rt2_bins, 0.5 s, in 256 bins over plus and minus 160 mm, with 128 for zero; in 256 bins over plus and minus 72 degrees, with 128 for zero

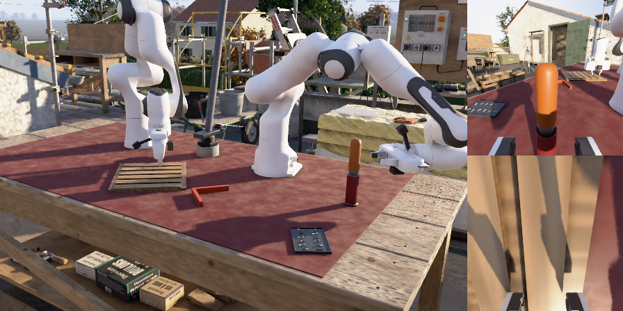R 269 -38 791, 0 0 -100, -78 -62 0, 39. L 162 801 917, 62 -79 0, -79 -62 0, 56. Camera 1625 1196 1341, -80 -52 -28, -55 84 1

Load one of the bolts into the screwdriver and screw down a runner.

0 135 138 171 128 128 140 63 150 97 116 128 128 128 75
